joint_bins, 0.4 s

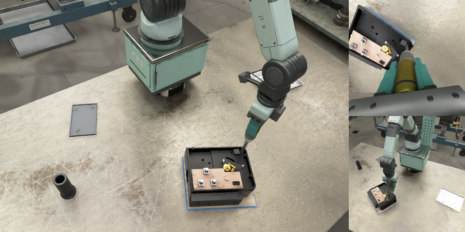R joints 1 33 4 108 -2 39 -10, 468 -6 220, 2 2 -100, -25 97 1, 33. Camera 662 -489 829, -46 40 -80, 57 82 8

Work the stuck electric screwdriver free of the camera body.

130 131 130 123 131 133 126 63
